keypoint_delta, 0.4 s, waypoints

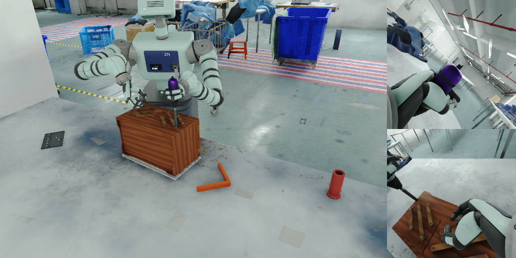R -219 494 1110, 81 59 1, -35 49 -80, 4, tips 15 27 91, 15 52 92, 6 37 62. L -124 397 958, -79 -7 -61, -61 0 79, 0, tips 11 -36 97, 17 -27 98, 5 -37 69. Base. Camera 750, -2 49 87, 100 4 0

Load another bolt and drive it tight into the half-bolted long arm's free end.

R500500499499503497502499504t500500500i500500500m500500499 L500497499501499500501499500t515483493i504518486m500501493 B500500500
